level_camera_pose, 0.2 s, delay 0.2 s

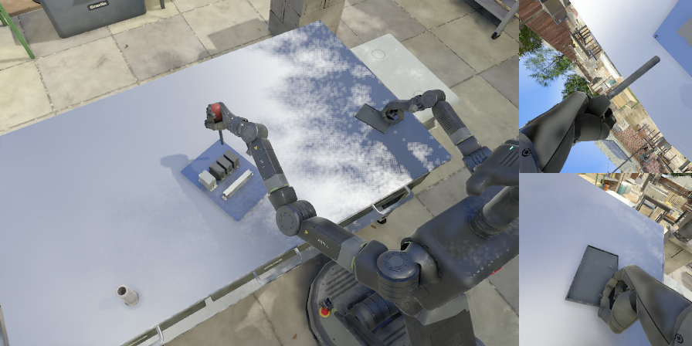R 618 1245 990, -15 97 -20, -65 6 75, 0, tips 18 39 106, 20 52 108, 6 44 65, -10 41 58, -21 40 53. L -162 1019 795, -99 17 -1, -3 -19 -98, 0, tips 35 -63 103, 20 -36 70, 6 -35 70, -9 -31 65, -21 -30 63. Base. Camera 1244, 4 87 50, 100 -4 0
R654811498485597480435506575000t500500500i500500500m500500500r500500500l500500500 L460755449401517499497481402000t500500500i500500500m500500500r500500500l500500500 B500500500

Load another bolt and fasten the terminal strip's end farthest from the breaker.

R653806495484597481438505578000t500503498i501495497m500501498r499501498l500501499 L460755449402517499497481402000t499498499i500492488m500491486r498489490l500489485
